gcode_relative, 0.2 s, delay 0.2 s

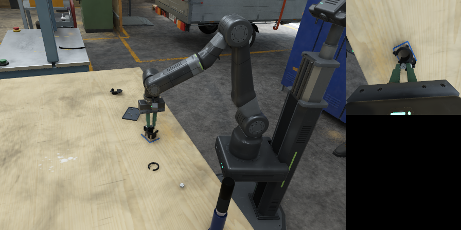R 518 -18 818, 0 0 -100, 97 25 0, 16. Base. Camera 512 942 1488, -8 -84 -54, -100 5 6

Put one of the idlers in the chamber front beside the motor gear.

G91 G1 X0.0 Y0.0 Z0.0 A0.0 B0.0 C0.0 S31.3
